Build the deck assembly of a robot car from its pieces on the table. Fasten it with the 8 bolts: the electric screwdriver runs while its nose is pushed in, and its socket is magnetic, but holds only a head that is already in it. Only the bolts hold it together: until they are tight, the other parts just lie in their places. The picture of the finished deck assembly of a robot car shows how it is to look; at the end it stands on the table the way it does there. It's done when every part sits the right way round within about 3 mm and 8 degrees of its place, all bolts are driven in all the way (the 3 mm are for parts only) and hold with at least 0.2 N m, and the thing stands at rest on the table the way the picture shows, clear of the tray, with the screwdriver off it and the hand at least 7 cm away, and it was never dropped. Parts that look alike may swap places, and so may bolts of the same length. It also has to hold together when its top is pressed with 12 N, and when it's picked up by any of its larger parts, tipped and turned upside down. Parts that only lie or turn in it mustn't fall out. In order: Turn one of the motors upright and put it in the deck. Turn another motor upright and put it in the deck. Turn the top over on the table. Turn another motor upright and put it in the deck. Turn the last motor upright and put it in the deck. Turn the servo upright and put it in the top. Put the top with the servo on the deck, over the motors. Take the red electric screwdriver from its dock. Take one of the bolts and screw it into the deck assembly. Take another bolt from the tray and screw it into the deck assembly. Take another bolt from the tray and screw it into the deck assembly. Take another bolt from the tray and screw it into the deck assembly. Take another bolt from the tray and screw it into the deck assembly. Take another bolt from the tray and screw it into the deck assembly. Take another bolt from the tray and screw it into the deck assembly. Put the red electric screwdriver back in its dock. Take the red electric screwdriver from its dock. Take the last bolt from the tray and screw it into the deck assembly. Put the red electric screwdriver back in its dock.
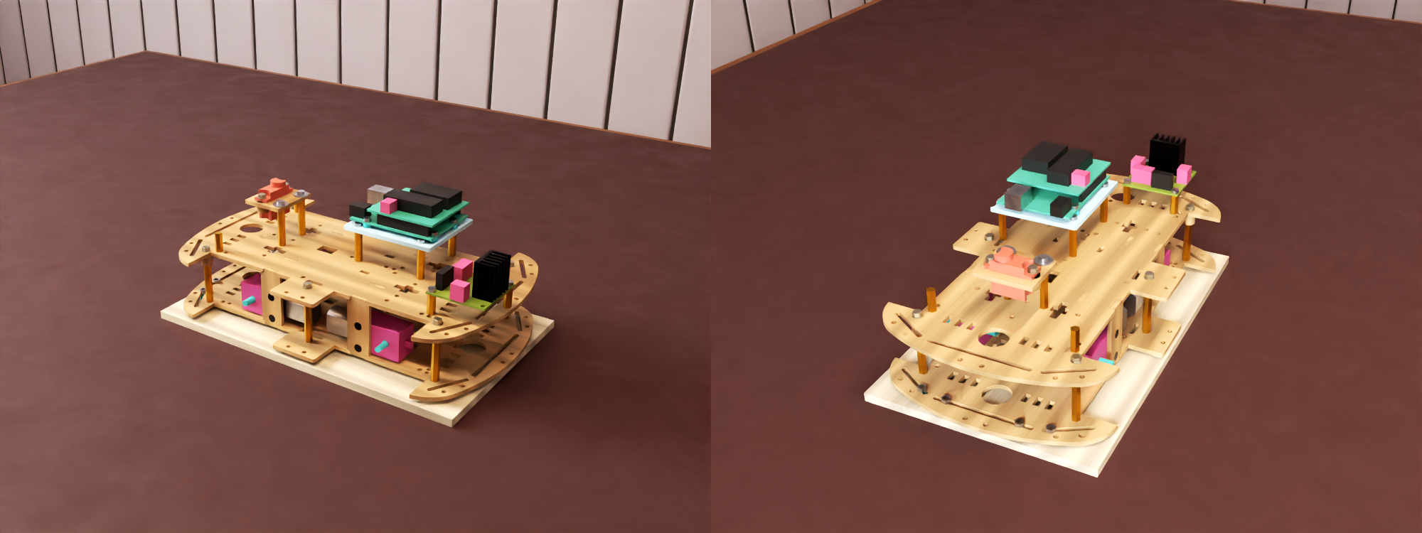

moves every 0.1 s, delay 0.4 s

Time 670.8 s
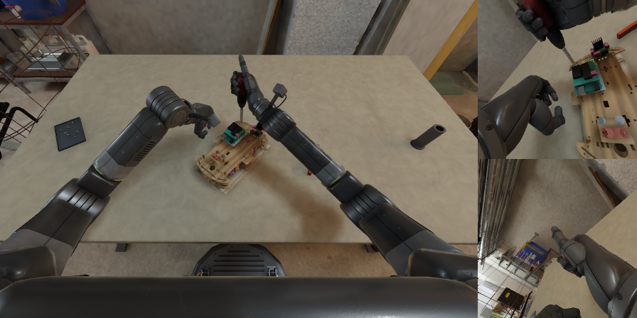C558 R488588379403492525525494597000t565595579i521537576m505533570r489533569l469556580e579611286 L473622355501600499467500405004t518467606i518439608m506456574r490460566l479461560e409603285 E500555

R501504499
R501505500
R501505500
hold
R500504499m500500497r500500498
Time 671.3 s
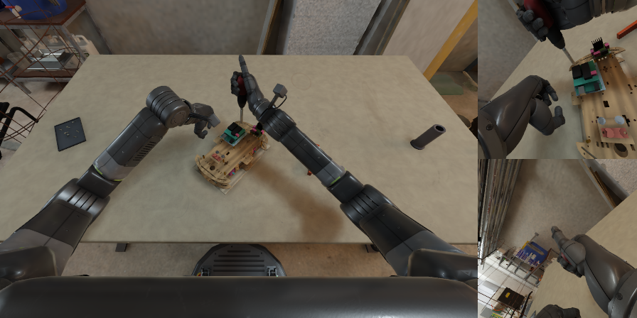C558 R488588379403492525525494597000t565595579i521537576m505533570r489533570l470556580e579611286 L473622355501600500467500405004t518467606i518439608m506456574r490460566l479461560e409603285 E500555

hold
Rr500500497
hold
Rm500500497
R501503500
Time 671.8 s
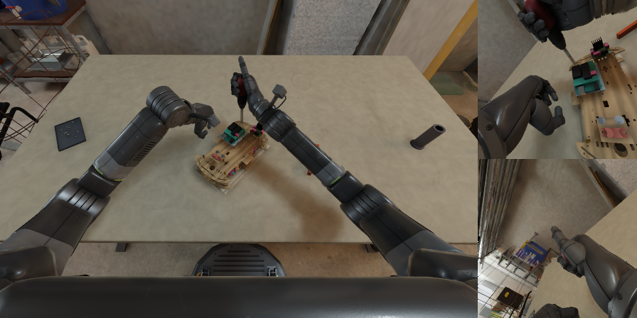C558 R488589379403493525525494597000t565595579i521537576m505533569r489533569l470556580e579611286 L473622356501600500467500405004t518467606i518439608m506456574r490460566l479461560e409603286 E500555

hold
hold
hold
hold
hold
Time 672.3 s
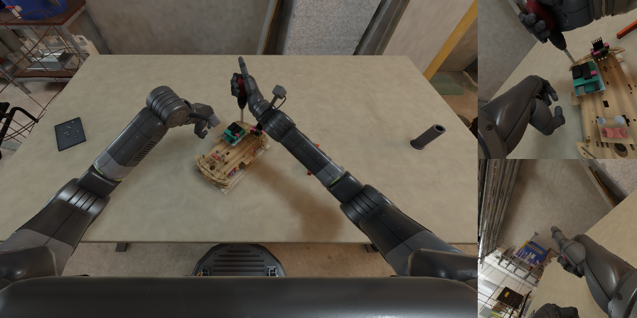C558 R488590379403493525525494597000t565595579i521536576m505532569r489532568l470556580e579611286 L473622356501600500467500405004t518467606i518439608m506456574r490460566l479461560e409603286 E500555

Re491508493
hold
hold
hold
hold
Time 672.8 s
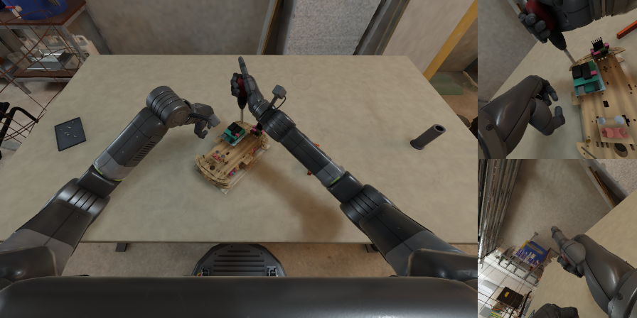C558 R488590379403493525525494597000t565595579i521536576m505532569r489532568l470556580e579611286 L473622356501600500467500405004t518467606i518439608m506456574r490460566l479461560e409603286 E500555

R501501499
R501500499
R501499499
R501498499
hold
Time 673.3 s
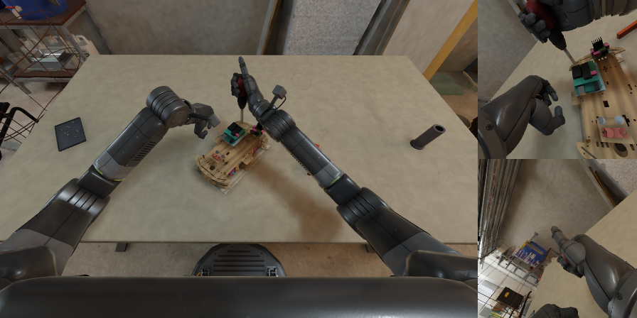C558 R488590379403493525525494597000t565595579i521536576m505532569r489532568l470556580e577612285 L473622356501600499467500405004t518467606i518439608m506456574r490460566l479461560e409603286 E500555

hold
hold
hold
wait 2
R501501499
R500503499
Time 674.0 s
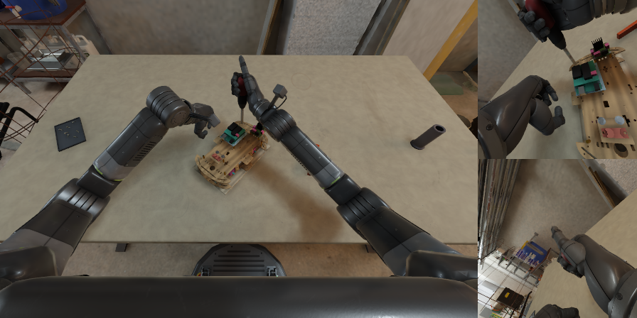C558 R489589379403492525525494597000t565595579i521536576m505532569r489532568l469556580e577612285 L473622355501600499467500405004t518467606i518439608m506456574r490460566l479461560e409603285 E500555

R500504500
R500504500
R500504500
R500505499r500500497
R500504499
hold
Ri500500498m500501497
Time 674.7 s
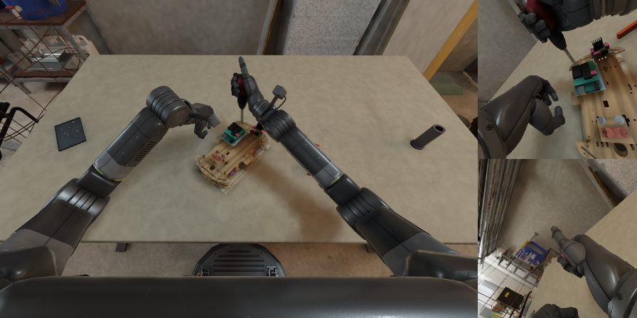C558 R488590380403493525525494597000t565595579i521536576m505532569r489532568l470556580e577612285 L473622356501600500467500405004t518467606i518439608m506456574r490460566l479461560e409603286 E500555

R500503500
hold
R500503499
R501503499
R502503499
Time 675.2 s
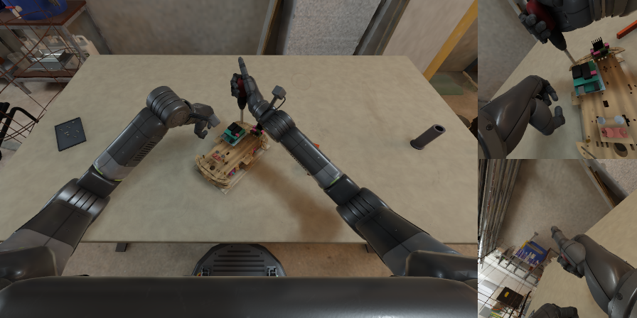C558 R488590379403493525525494597000t565595579i521536575m505532568r489532568l470556580e577612285 L473622356501600500467500405004t518467606i518439608m506456574r490460566l479461560e409604286 E500555

hold
R502503500
R501503501
hold
R500503500
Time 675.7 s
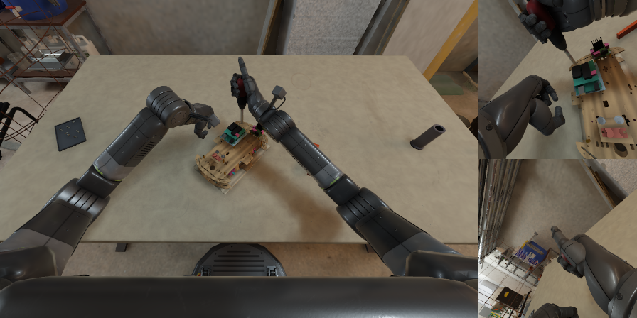C558 R488590379403493525525494597000t565595579i521536575m505532568r489532568l470556580e577612285 L473622356501600500467500405004t518467606i518439608m506456574r490460566l479461560e409603286 E500555

R500504499
hold
hold
R501503499
hold
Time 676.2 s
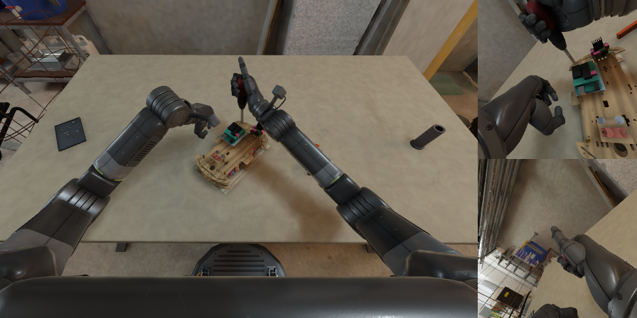C558 R488590380403493525525494597000t565595579i521536575m505532568r489532568l470556580e577612285 L473622356501600500467500405004t518467606i518439608m506456574r490460566l479461560e409603286 E500555

hold
Re488510491
R501502500
R500498499
R501493500
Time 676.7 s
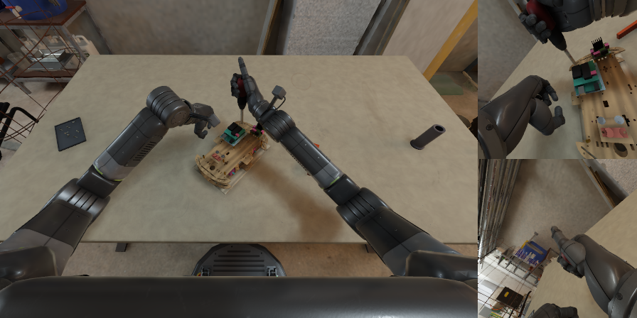C558 R488590379403493525525494597000t565595579i521536575m505532568r489532568l470556580e577612285 L473622356501600500467500405004t518467606i518439608m506456574r490460566l479461560e409603286 E500555

R501485500
R501479499
R500481498
hold
hold
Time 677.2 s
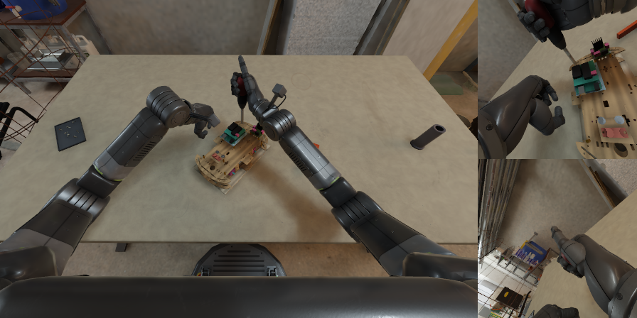C558 R488589380403493525525494597000t565595579i521536575m505532568r489532568l469556580e574614283 L473622356501600499467500405004t518467606i518439608m506456574r490460566l479461560e409603285 E500555

hold
hold
hold
hold
hold
hold
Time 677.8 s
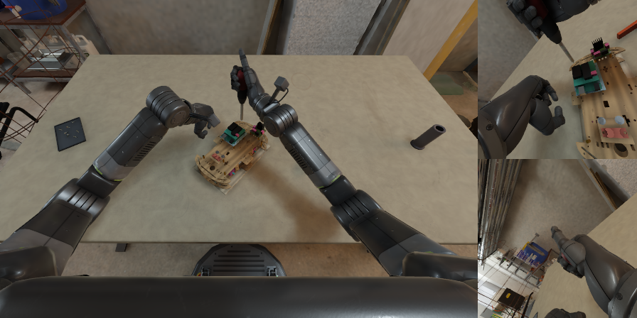C558 R488584379404492525525494597000t565595579i521536575m505532568r489532567l469556580e573614284 L473622355501600499467500405004t518467606i518439608m506456574r490460566l479461560e409603285 E500555

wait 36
R501496498
R502486496
R502474492
R501464484
R501462474500498499500
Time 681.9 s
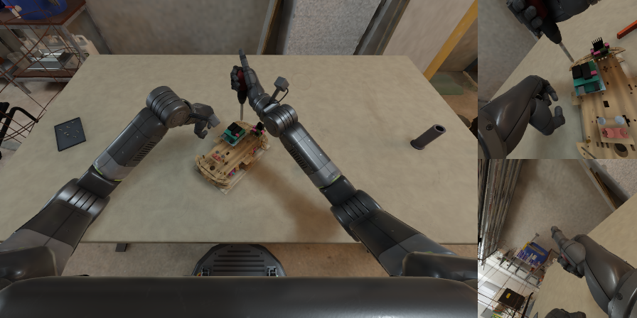C558 R488584379404492525525494597000t565595579i521536575m505532568r489532567l469556580e573614284 L473622355501600499467500405004t518467606i518439608m506456574r490460566l479461560e409603285 E500555

R503468464500495499500
R505479456500491500500
R505489452501490500500e532498487
R503496450501490500500
R502499449501490500500
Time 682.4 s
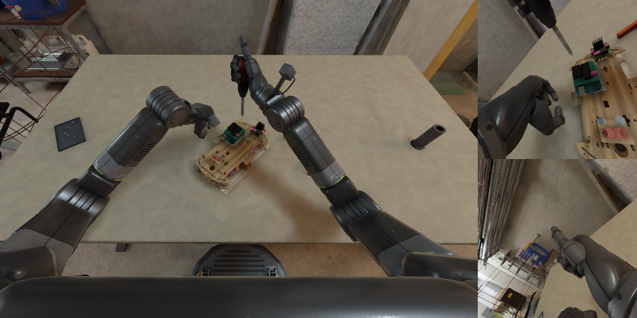C558 R489571373403492524525494597000t565595579i521536575m505532568r489532567l469556580e573614283 L473622355501600499467500405004t518467606i518439608m506456574r490460566l479461560e409603285 E500555

R502503451500490500500
R502512456500489500500
R502523464501489500500
R501534479501489499500
R500538494500491499500
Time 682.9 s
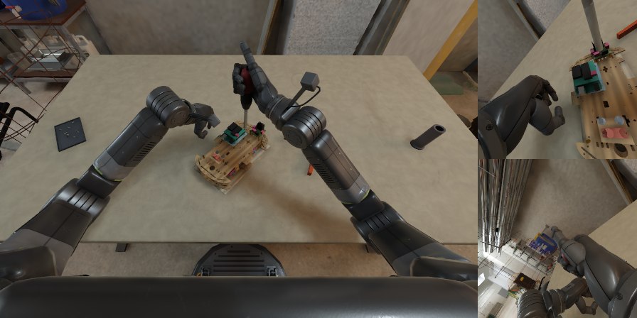C558 R491566349401492509510494599000t565595579i521536575m505532568r489532567l469556580e586615276 L473622355501600499467500405004t518467606i518439608m506456574r490460566l479461560e409603285 E500555

R501533502500495500500
R501523501
R501510499
hold
hold
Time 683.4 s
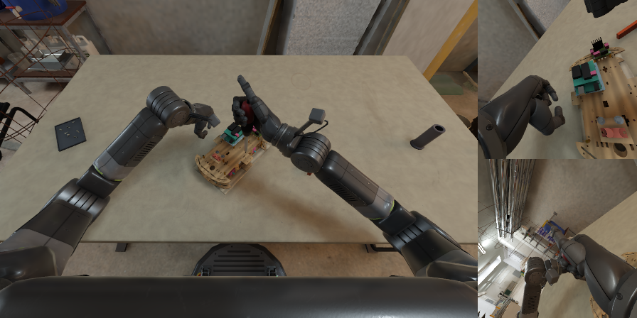C558 R491579335401492492493493600000t565595579i521536575m505532568r489532567l469556580e601609271 L473622356501600500467500405004t518467606i518439608m506456574r490460566l479461560e409603286 E500555

hold
hold
hold
hold
hold
hold
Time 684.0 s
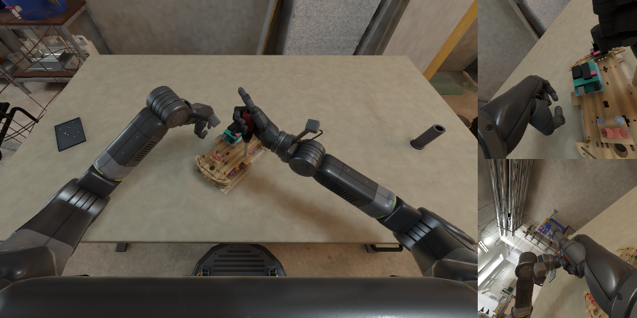C558 R492585335401491491491493599000t565595579i521536575m505532568r489532567l470556580e603607271 L473622356501600499467500405004t518467606i518439608m506456574r490460566l479461560e409603286 E500555

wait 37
R500499498
R500500498
R501500498
R500501499
hold
R500500498
hold
hold
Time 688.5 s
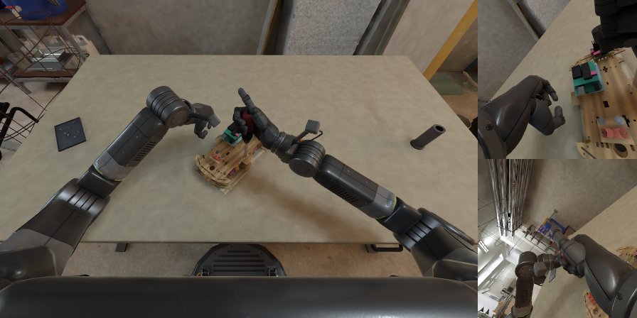C558 R492585335401491491491493599000t565595579i521536575m505532568r489532567l469556580e604607271 L473622356501600499467500405004t518467606i518439608m506456574r490460566l479461560e409603285 E500555

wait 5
R500499500
R500500500
R500501500
R500501499
R500501499
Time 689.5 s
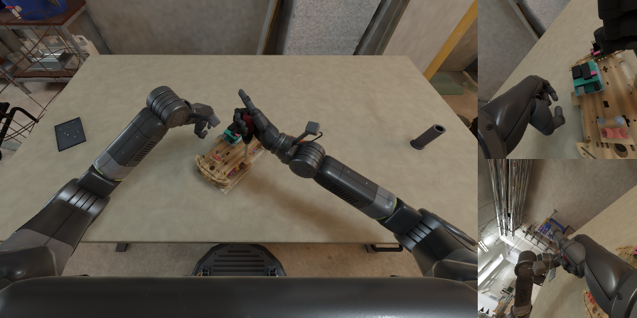C558 R492586335401491491491493599000t565595579i521536575m505532568r489532567l470556580e604607270 L473622356501600499467500405004t518467606i518439608m506456574r490460566l479461560e409603285 E500555

hold
R500500499
R501500499
R501500500
R500499500
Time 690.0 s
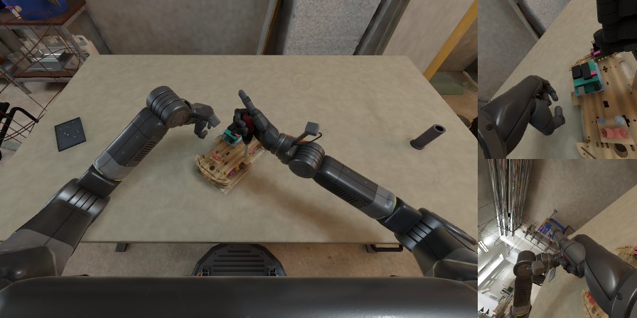C558 R492587335401491491491493599000t565595579i521536575m505532568r489532567l470556580e604607270 L473622356501600499467500405004t518467606i518439608m506456574r490460566l479461560e409603285 E500555

R499499500
R498499499
R498500498
hold
R499499498
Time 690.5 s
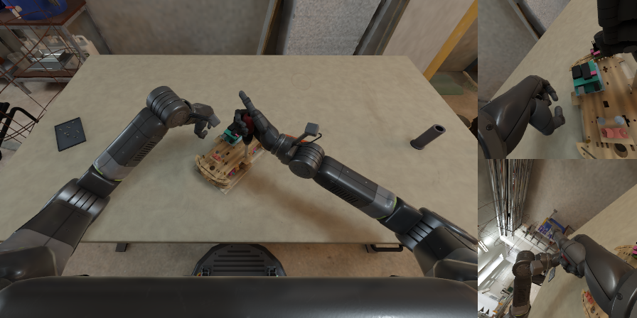C558 R492587335401491491491493599000t565595579i521536575m505532568r489532567l470556580e604607271 L473622356501600499467500405004t518467606i518439608m506456574r490460566l479461560e409603286 E500555

R500499498
R501499498r500500497
hold
R502499499
R502499500
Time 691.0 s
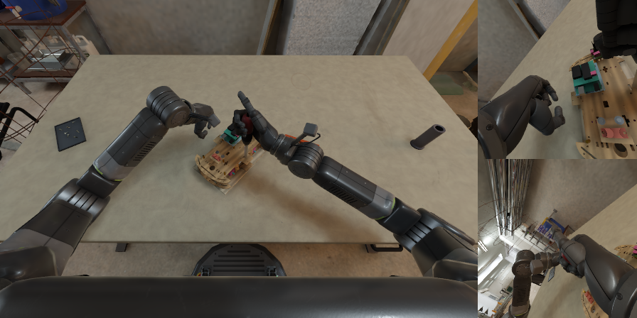C558 R491588335401492491491493599000t565595579i521536575m505532568r489532567l470556580e604607271 L473622356501600499467500405004t518467606i518439608m506456574r490460566l479461560e409603286 E500555

R501499500
R499499500500500499500
hold
hold
R500498499
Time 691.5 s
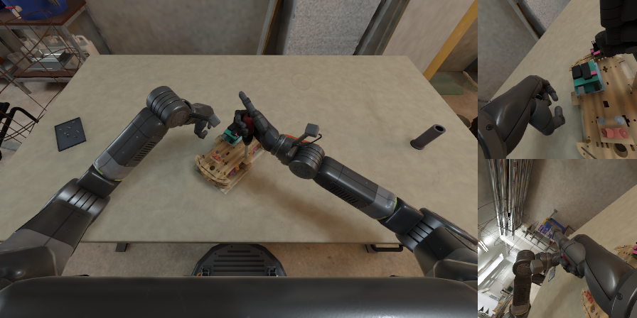C558 R492588335401491491491493599000t565595579i521536575m505532568r489531567l470556580e604607270 L473622356501600499467500405004t518467606i518439608m506456574r490460566l479461560e409603286 E500555

hold
hold
hold
hold
hold
hold
Rm500501497
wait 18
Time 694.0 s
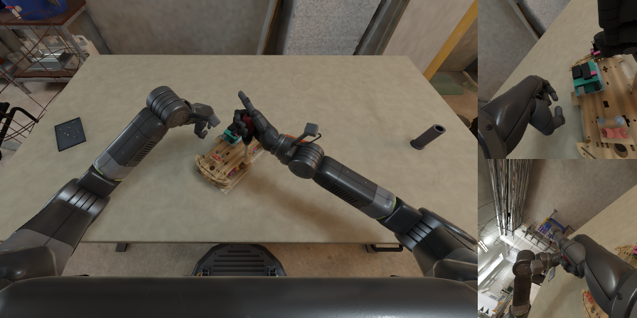C558 R492588335401491491491493599000t565595579i521536575m505532568r489531567l470556580e604607271 L473623356501600499467500405004t518467606i518439608m506456574r490460566l479461560e409603285 E500555

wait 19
R500499499
R500501499
R500505499
R500507499
R500508499
hold
R500504500
hold
hold
R500504500
